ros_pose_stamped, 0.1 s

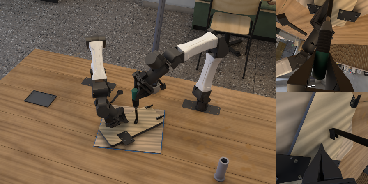R 326 -28 41, -7 61 -79, -5 79 61, 0. L 324 19 211, 45 -66 -60, 76 63 -12, 30. Camera 1355 363 1150, -73 -24 -64, -32 95 1
right_pose: {position: {x: 0.3261, y: -0.0284, z: 0.0413}, orientation: {x: 0.037, y: -0.945, z: -0.323, w: 0.023}}
right_gripper: {position: 0.0000}
left_pose: {position: {x: 0.3240, y: 0.0190, z: 0.2114}, orientation: {x: 0.356, y: 0.822, z: -0.237, w: 0.377}}
left_gripper: {position: 0.0296}

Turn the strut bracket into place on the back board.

right_pose: {position: {x: 0.3261, y: -0.0285, z: 0.0412}, orientation: {x: 0.037, y: -0.945, z: -0.323, w: 0.023}}
left_pose: {position: {x: 0.3204, y: 0.0217, z: 0.2118}, orientation: {x: 0.355, y: 0.817, z: -0.239, w: 0.388}}
left_gripper: {position: 0.0196}
